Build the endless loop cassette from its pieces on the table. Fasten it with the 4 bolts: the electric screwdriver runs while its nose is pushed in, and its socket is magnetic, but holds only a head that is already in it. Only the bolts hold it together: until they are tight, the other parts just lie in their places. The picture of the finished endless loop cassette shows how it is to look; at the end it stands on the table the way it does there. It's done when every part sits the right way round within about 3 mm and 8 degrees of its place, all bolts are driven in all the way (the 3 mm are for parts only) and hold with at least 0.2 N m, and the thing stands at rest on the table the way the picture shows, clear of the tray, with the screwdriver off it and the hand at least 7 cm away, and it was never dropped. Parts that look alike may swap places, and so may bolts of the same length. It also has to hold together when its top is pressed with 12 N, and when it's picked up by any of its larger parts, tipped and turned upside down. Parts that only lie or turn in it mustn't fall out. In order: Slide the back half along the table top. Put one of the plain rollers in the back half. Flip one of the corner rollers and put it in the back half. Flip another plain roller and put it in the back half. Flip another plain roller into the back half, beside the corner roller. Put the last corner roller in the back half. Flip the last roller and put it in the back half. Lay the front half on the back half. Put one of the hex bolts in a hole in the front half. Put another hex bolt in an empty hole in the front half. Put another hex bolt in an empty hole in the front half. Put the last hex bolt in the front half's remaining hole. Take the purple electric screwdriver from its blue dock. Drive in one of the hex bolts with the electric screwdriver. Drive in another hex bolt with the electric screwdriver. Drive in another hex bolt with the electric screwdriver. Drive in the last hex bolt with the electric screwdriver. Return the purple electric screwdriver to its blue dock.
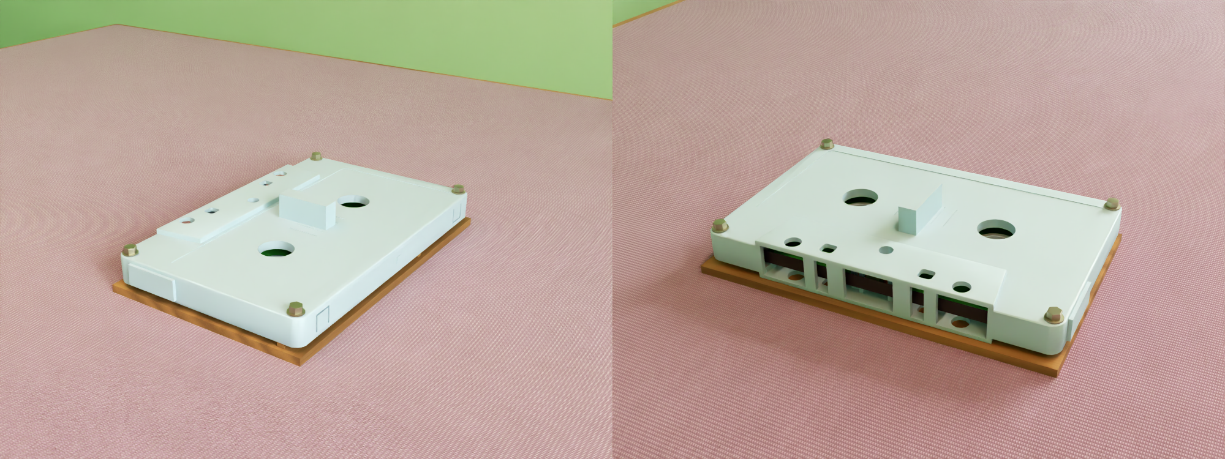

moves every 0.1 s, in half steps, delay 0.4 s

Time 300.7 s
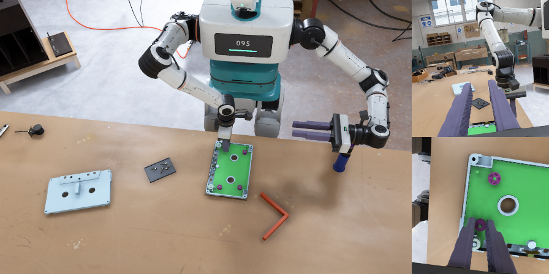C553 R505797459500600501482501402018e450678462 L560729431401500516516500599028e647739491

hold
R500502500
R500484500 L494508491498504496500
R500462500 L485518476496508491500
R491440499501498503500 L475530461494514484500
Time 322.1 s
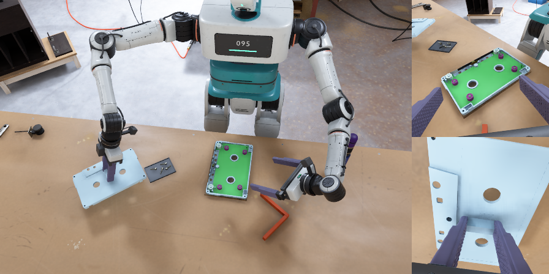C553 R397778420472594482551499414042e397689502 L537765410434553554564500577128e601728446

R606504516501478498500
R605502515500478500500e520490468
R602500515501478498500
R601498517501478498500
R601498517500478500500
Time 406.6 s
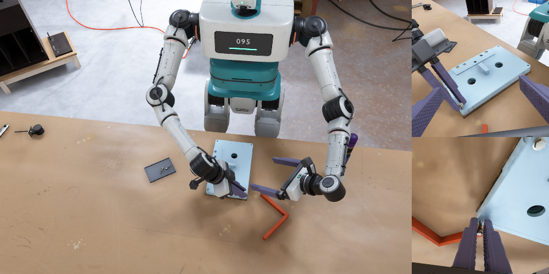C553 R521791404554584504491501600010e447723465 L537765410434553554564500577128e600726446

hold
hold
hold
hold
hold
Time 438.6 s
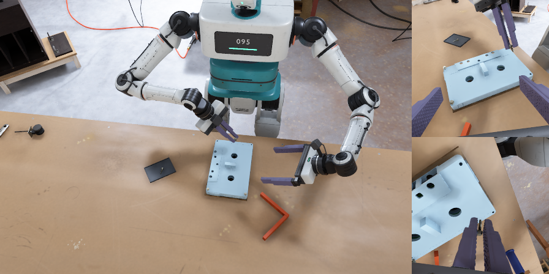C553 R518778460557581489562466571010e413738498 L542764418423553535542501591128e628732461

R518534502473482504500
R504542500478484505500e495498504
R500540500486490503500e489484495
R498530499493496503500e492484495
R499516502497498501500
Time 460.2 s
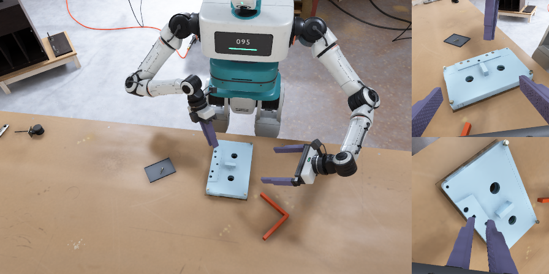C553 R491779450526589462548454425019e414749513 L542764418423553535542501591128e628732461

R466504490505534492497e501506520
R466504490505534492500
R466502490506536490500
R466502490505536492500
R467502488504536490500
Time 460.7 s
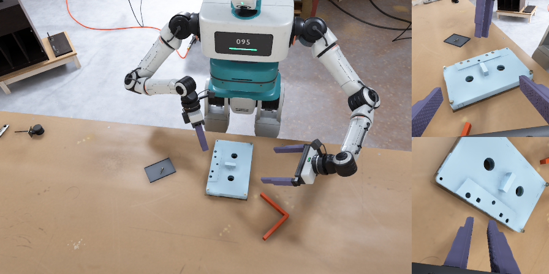C553 R481780447520590460516457411023e413750517 L542764418423553535542501591128e628732461

R469502489504536490500
R468504491504536490500
R466504490504536490500
R465502492501536491500
R468502491501536491500e509512513
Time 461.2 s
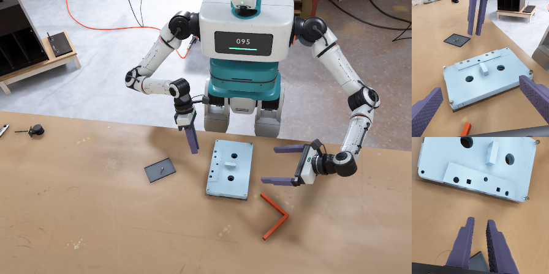C553 R472780445515590459481462409021e413751521 L542764418423553535542501591128e628732461

R468504491502536489500
R469504489502536489500
R469502489501536491500
R467502488501536491500
R466502490499536490500
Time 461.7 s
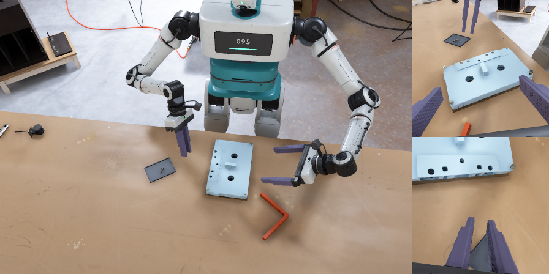C553 R463781443509590457448468421021e415753525 L542764418423553535542501591128e628732461

R465504492499536490500
R466502490499536490500e490492508
R466502490499536490505
R466502490498534489500
R468502491498534489500
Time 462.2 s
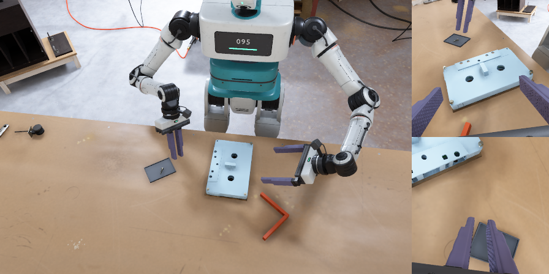C553 R453782440503590456422475443021e416755527 L542764418423553535542501591128e628732461

R468502491496536491496
R468504491496536491500e492496505
R469506492498536489500
R474510493496536488507
R484518495495534490500
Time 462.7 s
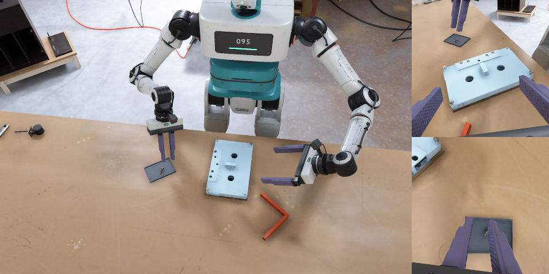C553 R444783438497589455405483473026e417755529 L542764418423553535542501591128e628732461

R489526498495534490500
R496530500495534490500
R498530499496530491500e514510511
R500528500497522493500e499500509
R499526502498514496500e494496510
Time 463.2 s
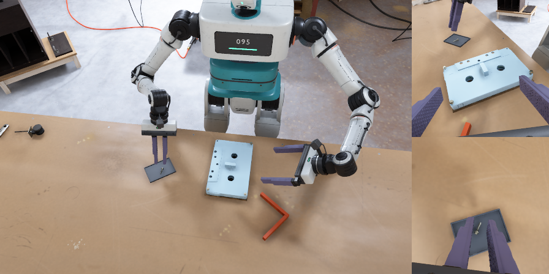C553 R438786437491588453400493506023e419757531 L542764418423553535542501591128e628732461

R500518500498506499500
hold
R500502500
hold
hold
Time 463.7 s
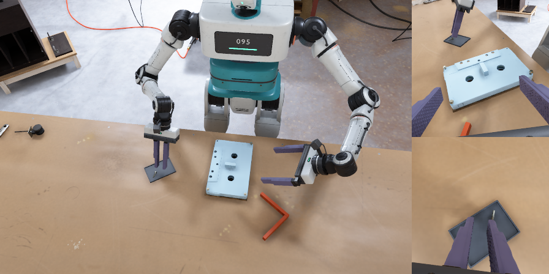C553 R437794437487587453404501528023e420759534 L542764418423553535542501591128e628732461

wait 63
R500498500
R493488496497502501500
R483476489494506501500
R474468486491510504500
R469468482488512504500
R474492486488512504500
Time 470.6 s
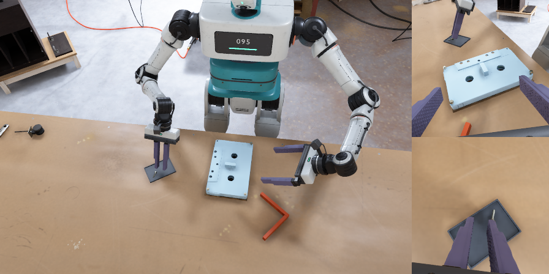C553 R437794437487587453404500528023e420758534 L542764418423553535542501591128e628732461

R483522489491510504500e472478511
R493534496493506503500e452460508
R494526501e457462504
R500516504
hold
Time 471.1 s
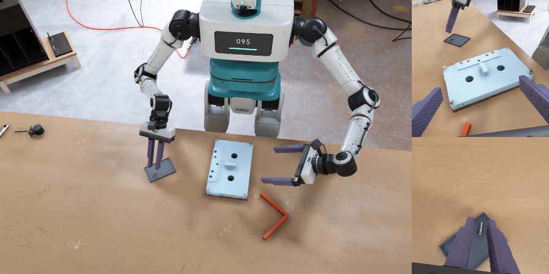C553 R431789433480582447407501537023e417756534 L542764418423553535542501591128e628732461

hold
hold
R501500498500502500500
hold
R500500500500500500500
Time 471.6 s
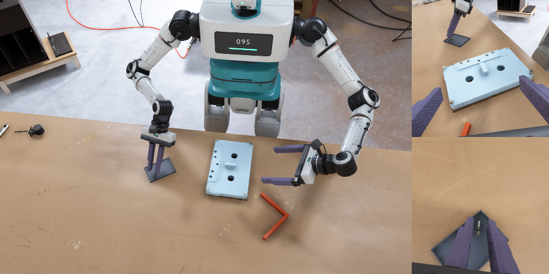C553 R430794433478581445408500538023e412752535 L542764418423553535542501591128e628732461

hold
hold
hold
hold
hold
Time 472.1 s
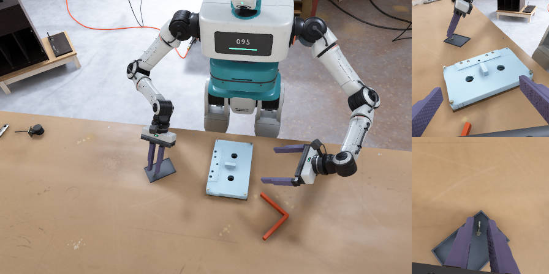C553 R430794433477581445408500539023e412752535 L542764418423553535542501591128e628732461

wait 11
R500500500500500500494e494494498
R500504500
R501508498e491490499
R501512498500498500504
R500512500e487488499
R502512501e485486498
R500510500e488486497
R500510500e490488496
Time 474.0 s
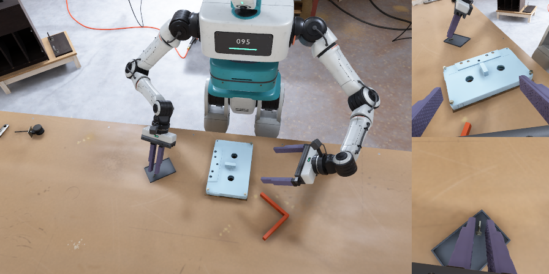C553 R430796433477580445408500538017e411750535 L542764418423553535542501591128e628732461

R500510500
R497508501e492490497
R499506502
R500504500e493492496
R501504498
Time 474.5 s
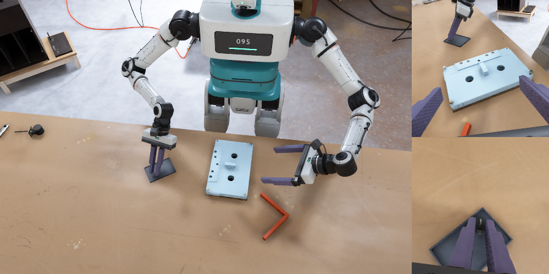C553 R430799433478580445408500538017e408747534 L542764418423553535542501591128e628732461

hold
R500504500e495494497
R500504500500500500483
R500500500
hold
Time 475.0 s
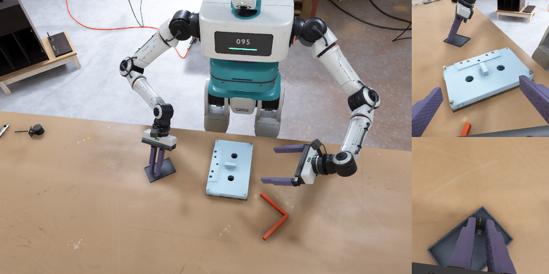C553 R430800433478580445408500538017e407746533 L542764418423553535542501591128e628732461

hold
hold
hold
hold
hold
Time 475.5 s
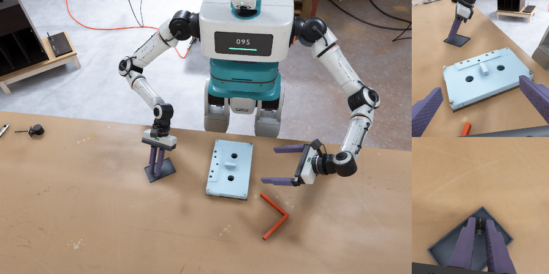C553 R430800433478580445408500538011e406745533 L542764418423553535542501591128e628732461

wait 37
R500488500499502497500
R502470501500504493500
R504456500501508484500
R504450500502512475500
R506448502502514471500
R510450504503514469500
R521462511503516469500
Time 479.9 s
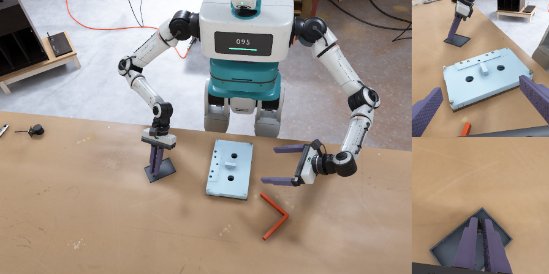C553 R431795433480581445408504540010e405743532 L542764418423553535542501591128e628732461

R536476518505516470500
R544488524508516469500
R551494528508516469500
R554496530508518469500
R554496530509518470500
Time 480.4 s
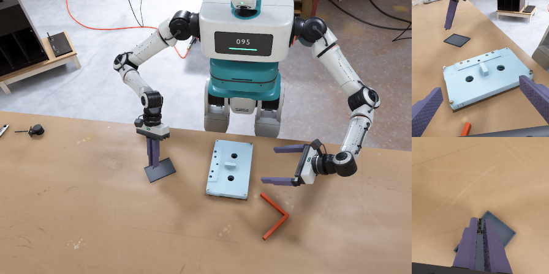C553 R435783435496586449420527553010e402740533 L542764418423553535542501591128e628732461

R554498530512516470500
R554498530512516470500
R554498530512516470500
R553496529513516473500
R554496530514516474500
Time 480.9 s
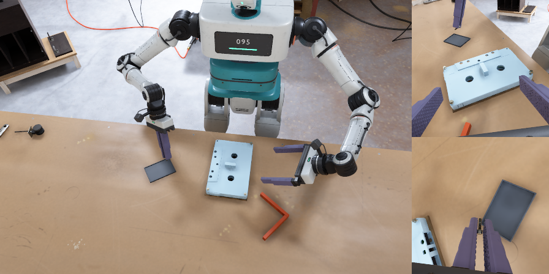C553 R449782443513588455440543567010e405744534 L542764418423553535542501591128e628732461

R554496530516518472500
R556496531517518473500
R556496531519516474500
R553496532519514474500
R552494533519514474500
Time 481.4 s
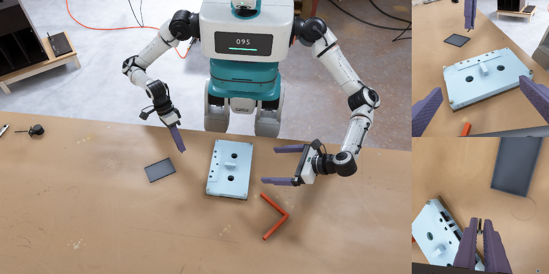C553 R465780451530587462464547580010e410750536 L542764418423553535542501591128e628732461

R554494535521516475500
R555496533521516475500
R556496531522514476500
R554494530522514476500
R547502527524514477500
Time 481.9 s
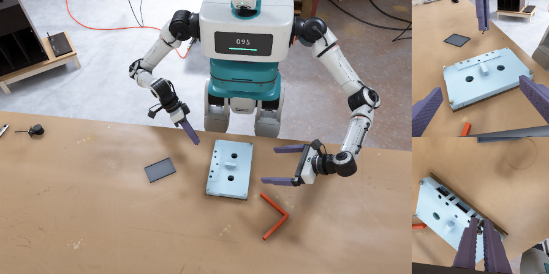C553 R480779460546584471488538592010e416756537 L542764418423553535542501591128e628732461

R538514522526514478500
R526526514523512479500
R512538508521510482500
R502538504516508486500
R499534502510504492500
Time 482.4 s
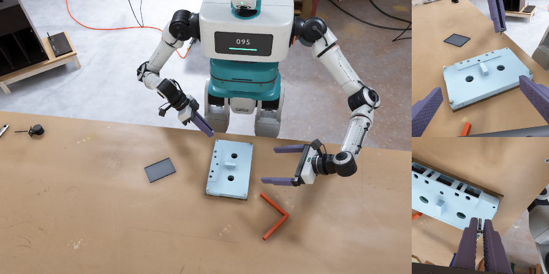C553 R494778467561577481508518598010e424761540 L542764418423553535542501591128e628732461

R499522502504502498500
hold
hold
hold
hold
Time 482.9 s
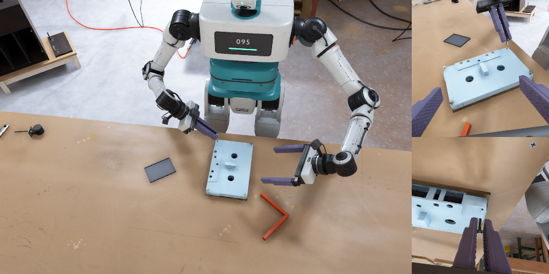C553 R496787469570571488516501599010e427762545 L542764418423553535542501591128e628732461

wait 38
R500502500
R499508502
R499510502
R499508502
R500506500
R500506500
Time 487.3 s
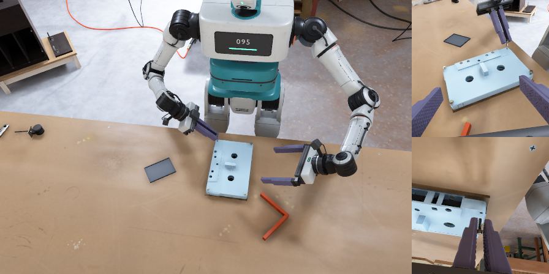C553 R496788469569571487517501599010e427762545 L542764418423553535542501591128e628732461

R500504500
R501504498
R501504498
R501504498
R500506500
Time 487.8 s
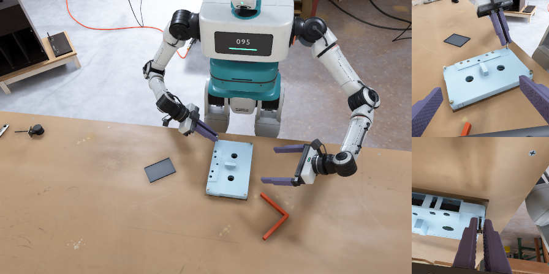C553 R496790469569571487517501599010e427762546 L542764418423553535542501591128e628732461

R498508499
R498508499
hold
hold
hold
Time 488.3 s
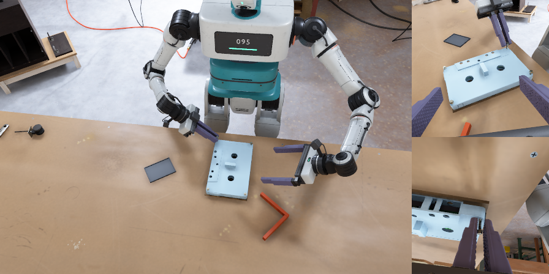C553 R496791469569571488517501599010e427763546 L542764418423553535542501591128e628732461

hold
hold
hold
hold
hold
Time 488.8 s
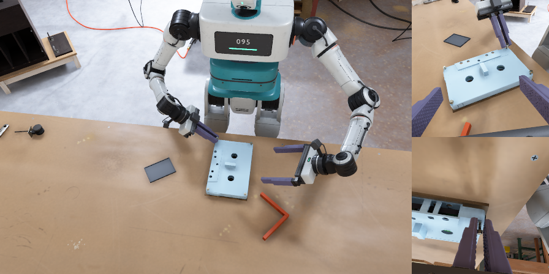C553 R496792469569571488517501599010e428763546 L542764418423553535542501591128e628732461

hold
hold
hold
hold
hold
hold
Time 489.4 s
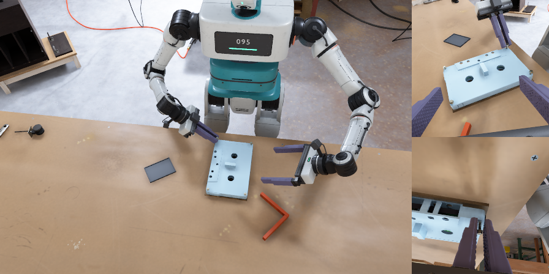C553 R496792469569571488517501599010e428763546 L542764418423553535542501591128e628732461

hold
hold
hold
hold
hold
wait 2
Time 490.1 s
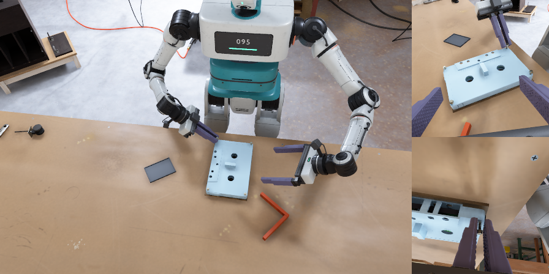C553 R496792469569571488517501599010e428763546 L542764418423553535542501591128e628732461

hold
hold
hold
hold
hold
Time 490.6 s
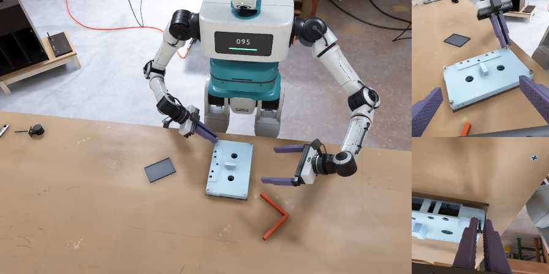C553 R496792469569571488517501599010e428763546 L542764418423553535542501591128e628732461

hold
hold
hold
hold
hold
hold
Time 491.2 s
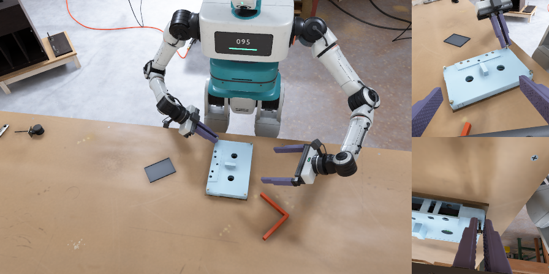C553 R496792469569571488517501599010e428763546 L542764418423553535542501591128e628732461

hold
hold
hold
hold
hold
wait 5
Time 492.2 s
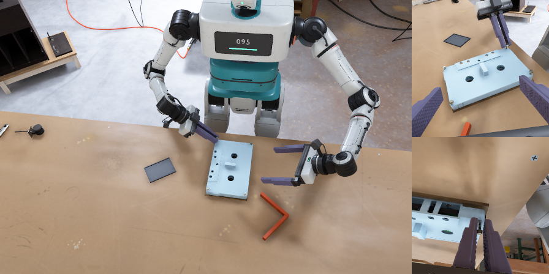C553 R496792469569571488517501599010e428763546 L542764418423553535542501591128e628732461

hold
hold
hold
hold
hold
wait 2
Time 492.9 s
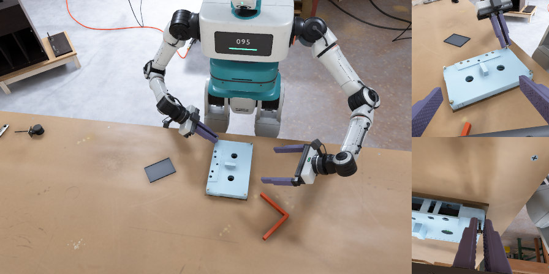C553 R496792469569571488517501599010e428763546 L542764418423553535542501591128e628732461

hold
hold
hold
hold
hold
hold
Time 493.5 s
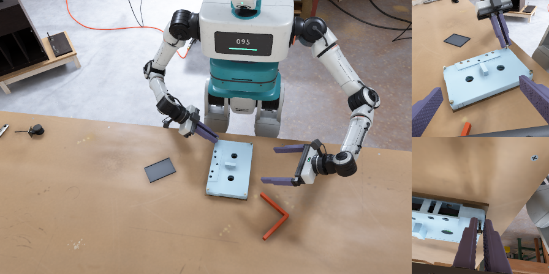C553 R496792469569571488517501599010e428763546 L542764418423553535542501591128e628732461

hold
hold
hold
hold
hold
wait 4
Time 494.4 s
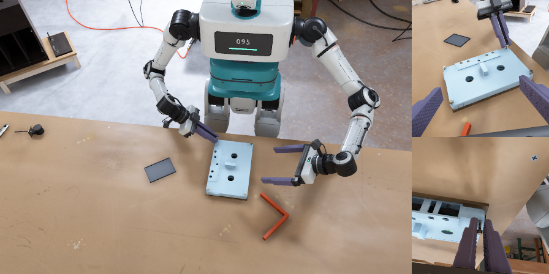C553 R496792469569571488517501599010e428763546 L542764418423553535542501591128e628732461

hold
hold
hold
hold
hold
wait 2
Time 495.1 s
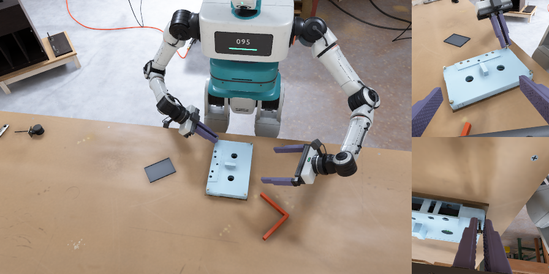C553 R496792469569571488517501599010e428763546 L542764418423553535542501591128e628732461

hold
hold
hold
hold
hold
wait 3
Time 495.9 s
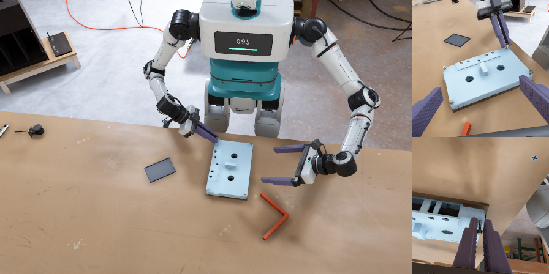C553 R496792469569571488517501599010e428763546 L542764418423553535542501591128e628732461

hold
hold
hold
hold
hold
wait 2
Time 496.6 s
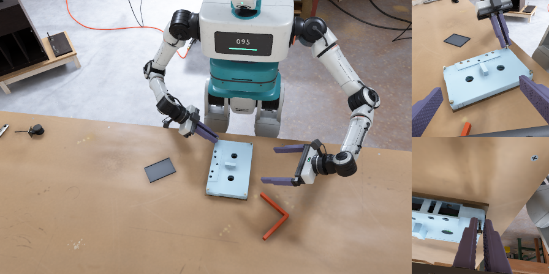C553 R496792469569571488517501599010e428763546 L542764418423553535542501591128e628732461

hold
hold
hold
hold
hold
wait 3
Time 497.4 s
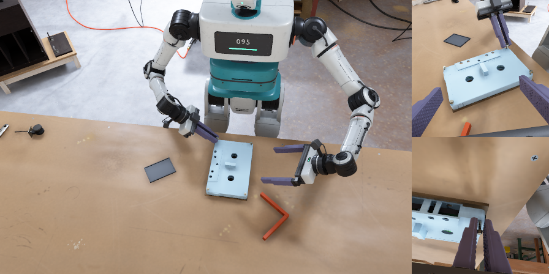C553 R496792469569571488517501599010e428763546 L542764418423553535542501591128e628732461

hold
hold
hold
hold
hold
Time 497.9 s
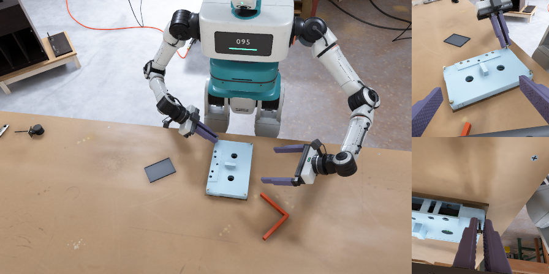C553 R496792469569571488517501599010e428763546 L542764418423553535542501591128e628732461

hold
hold
hold
hold
hold
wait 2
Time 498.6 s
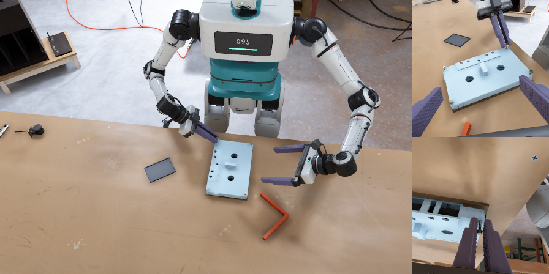C553 R496792469569571488517501599010e428763546 L542764418423553535542501591128e628732461

hold
hold
hold
hold
hold
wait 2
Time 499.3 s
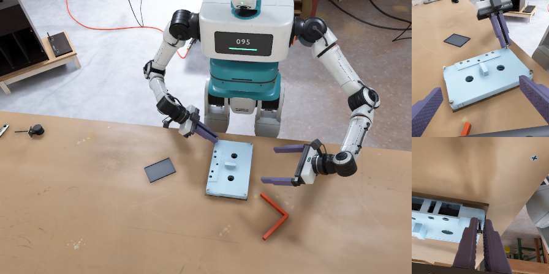C553 R496792469569571488517501599010e428763546 L542764418423553535542501591128e628732461

hold
hold
hold
hold
hold
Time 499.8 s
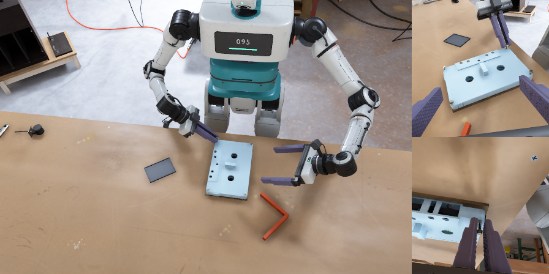C553 R496792469569571488517501599010e428763546 L542764418423553535542501591128e628732461

hold
hold
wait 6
R500500500500500500515
R500500500500500500508
hold
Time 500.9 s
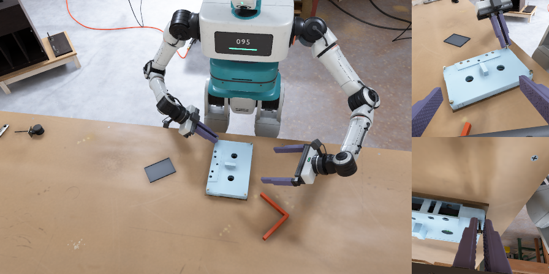C553 R496792469569571488517501599010e428763546 L542764418423553535542501591128e628732461

hold
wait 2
R500498500 L502500501
R500484500497496501500 L512494503492504497500
R500470500491492499500 L527488506484508495500
R502466501484486499500 L540480509478512493500
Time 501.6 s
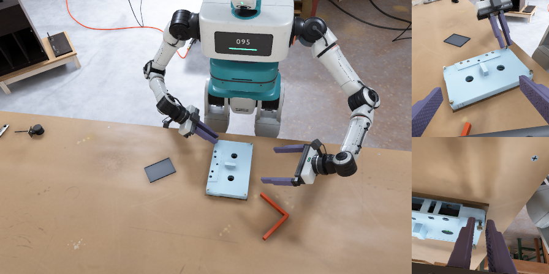C553 R496792469569571487517501599018e428763546 L542764418423553535542501591128e628732461

R502470501478480500500 L549476512475516491500
R501472498475476498500e493496493 L555472514471518489500
R501472498472474499500 L557472515470520488500
R500472500472474499500 L557472515471522486500
R500472500472474499500 L558472513473522487500
